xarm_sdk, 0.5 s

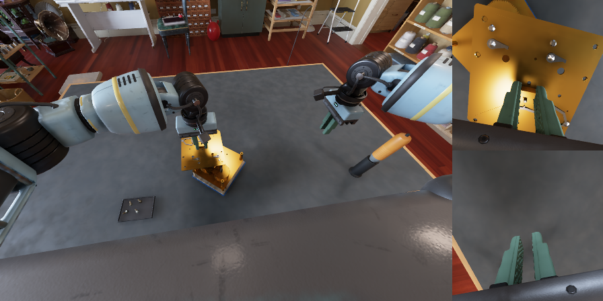R 492 -415 173, 0 0 -100, 100 -3 0, 14. L 502 22 151, 0 -1 -100, -1 100 -1, 18. Camera 161 -11 592, 57 -9 -82, -15 -99 0
right.set_servo_cartesian([491.5, -415.1, 172.6, -179.9, 0.0, 88.1])
right.set_gripper_position(105)
left.set_servo_cartesian([501.8, 21.5, 150.8, -179.6, -0.1, -179.6])
left.set_gripper_position(135)

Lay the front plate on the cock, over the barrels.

right.set_servo_cartesian([491.3, -415.0, 172.7, -179.9, 0.0, 88.1])
left.set_servo_cartesian([485.9, -23.1, 150.3, -179.7, -0.1, -213.8])
left.set_gripper_position(0)
